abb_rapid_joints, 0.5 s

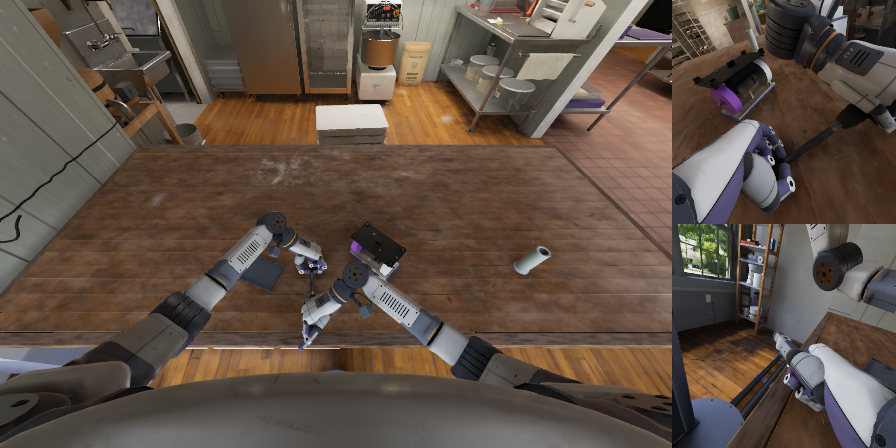R joints 15 14 -50 88 79 -78 -56, 259 64 9, -48 16 -86, -19 94 28, 0, tips 68 94 80, 21 40 74, 5 33 60, -11 30 57, -27 39 69. L joints 30 19 -39 69 75 -82 -57, 459 81 -5, -36 -3 -93, -8 100 0, 0, tips 18 -36 105, 19 -58 107, 7 -44 68, -10 -41 61, -21 -40 55. Torso joints 753. Base. Head 0 52. Camera 125 0 698, 61 0 -79, 0 -100 0
T_ROB_R: MoveAbsJ [14.7,14.0,-50.3,88.1,78.8,-78.4,-56.5], vmax, fine, tool0;
T_ROB_R: g_MoveTo 0.0;
T_ROB_R: Set_thumb [67.6,94.2,79.6];
T_ROB_R: Set_index [21.3,39.5,73.8];
T_ROB_R: Set_middle [5.3,32.6,59.8];
T_ROB_R: Set_ring [-11.5,30.0,56.7];
T_ROB_R: Set_little [-27.3,39.3,69.1];
T_ROB_L: MoveAbsJ [29.9,18.8,-38.8,69.2,74.5,-82.4,-56.7], vmax, fine, tool0;
T_ROB_L: g_MoveTo 0.3;
T_ROB_L: Set_thumb [17.7,-35.7,105.0];
T_ROB_L: Set_index [19.4,-58.4,106.7];
T_ROB_L: Set_middle [6.7,-43.6,68.5];
T_ROB_L: Set_ring [-9.7,-41.0,61.4];
T_ROB_L: Set_little [-21.4,-39.8,54.8];
Set_torso [753.2];
Set_base [0.0,0.0,0.0];
Set_head [-0.1,52.1];

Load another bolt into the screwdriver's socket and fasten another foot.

T_ROB_R: MoveAbsJ [12.2,16.2,-50.9,94.7,77.5,-77.9,-53.0], vmax, fine, tool0;
T_ROB_R: Set_thumb [64.5,95.9,79.9];
T_ROB_R: Set_index [21.4,39.6,70.9];
T_ROB_R: Set_middle [5.3,34.8,56.9];
T_ROB_R: Set_ring [-11.6,31.4,54.0];
T_ROB_R: Set_little [-27.5,40.0,67.5];
T_ROB_L: MoveAbsJ [30.7,18.9,-38.6,69.9,74.7,-83.3,-55.8], vmax, fine, tool0;
T_ROB_L: g_MoveTo 3.3;
T_ROB_L: Set_thumb [17.5,-33.5,106.6];
T_ROB_L: Set_index [18.9,-60.0,107.3];
T_ROB_L: Set_middle [6.7,-43.6,70.5];
T_ROB_L: Set_ring [-9.7,-41.0,62.9];
T_ROB_L: Set_little [-21.4,-39.8,56.3];
Set_base [0.0,-0.2,0.0];
Set_head [-0.1,52.0];
